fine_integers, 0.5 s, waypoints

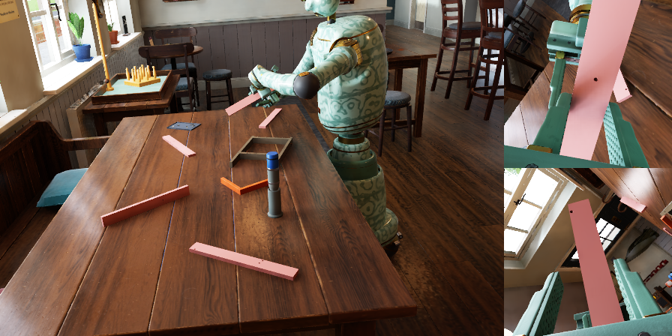R 452 -14 162, 69 72 2, -47 47 -75, 52. L 425 42 203, -8 -85 -52, -42 50 -76, 34. Base. Camera 568 2025 683, -4 -92 -39, -100 7 -6
45179,-1414,16156,-11445,10525,-298,5196,42534,4236,20345,4895,-24689,13654,3391,0,0,0

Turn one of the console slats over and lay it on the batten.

49816,-9924,18544,-12639,14263,341,5696,42470,11158,17818,-1942,-28701,12154,2389,21,7,2
